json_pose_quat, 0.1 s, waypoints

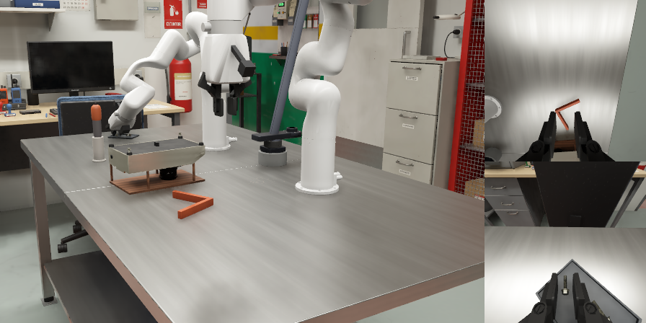R 330 -739 31, 2 -82 -57, -100 -3 -1, 21. L 441 481 290, 0 0 -100, 100 0 0, 25. Camera 983 1499 439, -48 -84 -23, -87 50 0
{"right": {"position": [0.330, -0.739, 0.031], "rotation": [0.321, 0.634, -0.620, 0.333], "gripper": 0.021}, "left": {"position": [0.441, 0.481, 0.290], "rotation": [0.000, -0.708, -0.706, -0.002], "gripper": 0.025}}

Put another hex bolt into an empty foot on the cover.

{"right": {"position": [0.330, -0.739, 0.030], "rotation": [0.320, 0.638, -0.617, 0.332], "gripper": 0.007}, "left": {"position": [0.442, 0.481, 0.290], "rotation": [-0.002, -0.706, -0.709, 0.004]}}
